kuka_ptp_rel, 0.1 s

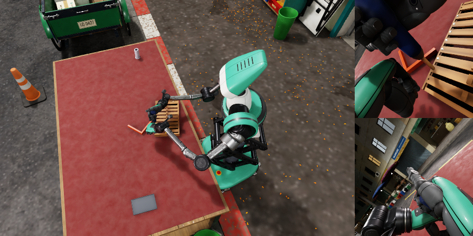R joints 36 6 -20 83 97 -46 16, 578 72 217, -22 97 9, 97 21 8, 0, tips 67 94 80, 21 44 81, 5 38 77, -12 35 70, -29 43 74. L joints 61 33 -54 92 49 -65 14, 595 78 63, 0 -1 -100, -84 54 0, 0, tips 21 -44 80, 17 -47 124, 6 -43 74, -9 -40 66, -23 -39 60. Torso joints 204. Base. Camera 374 983 1579, 3 -56 -83, -100 -3 -2

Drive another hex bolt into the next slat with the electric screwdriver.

; hold
